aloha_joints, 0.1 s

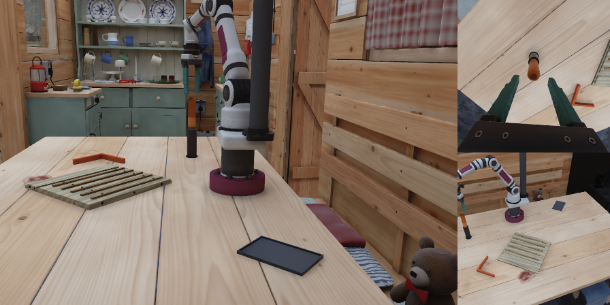R joints 73 25 79 -27 89 -58, 123 -417 1024, 0 0 -100, 67 74 0, 56. Camera 188 1221 1149, -13 -97 -22, -99 12 2
[1.283, 0.442, 1.384, -0.465, 1.561, -1.011, 0.69]

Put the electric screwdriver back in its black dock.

[1.283, 0.441, 1.353, -0.484, 1.607, -1.030, 0.69]
